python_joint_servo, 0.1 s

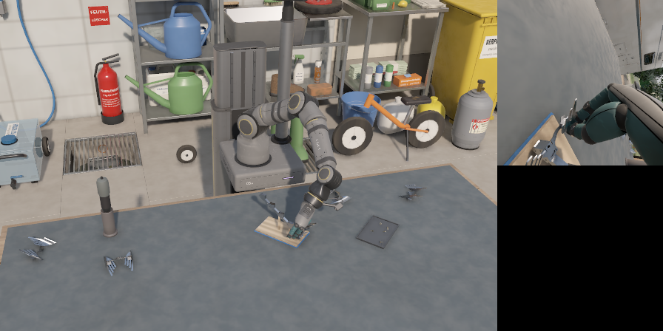R joints -39 52 -41 77 -14 54 57, 574 -7 801, -26 -28 -92, 72 -69 1, 0, tips 13 34 104, 17 41 105, 4 45 105. Torso joints 430. Base. Camera 1788 -496 1843, -82 23 -52, 26 97 1
arm.servo_j([-0.682, 0.916, -0.716, 1.337, -0.242, 0.941, 0.990])
arm.gripper.move(0.000)
arm.move_thumb(0.013, 0.034, 0.104)
arm.move_index(0.017, 0.041, 0.105)
arm.move_middle(0.004, 0.045, 0.105)
torso.move(0.430)
base.move(0.000, 0.000, 0.000)

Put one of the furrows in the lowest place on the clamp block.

arm.servo_j([-0.677, 0.939, -0.715, 1.313, -0.242, 0.963, 0.995])
arm.move_thumb(0.014, 0.044, 0.100)
arm.move_index(0.017, 0.039, 0.104)
arm.move_middle(0.003, 0.041, 0.102)
